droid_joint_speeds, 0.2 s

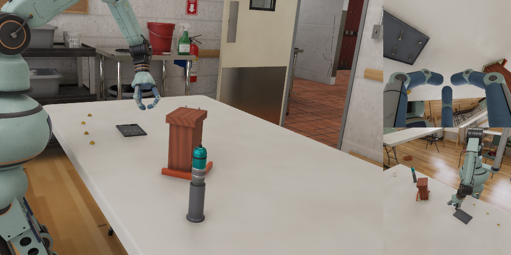R joints -19 49 93 -31 53 131, 488 71 119, -9 -44 -89, 5 -90 44, 15, tips 0 -15 133, 13 8 133, -13 8 133. Torso joints 321. Base. Camera -101 -1245 494, 50 81 -29, 86 -51 6

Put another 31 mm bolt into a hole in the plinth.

[-0.05, 0.06, -0.06, 0.50, -0.26, 0.26, 0.90, 0.000, 0.000, 0.000, 0.000, 0.000, 0.000, 0.000, 0.000, 0.000, 0.000, 0.000, 0.000, 0.00]
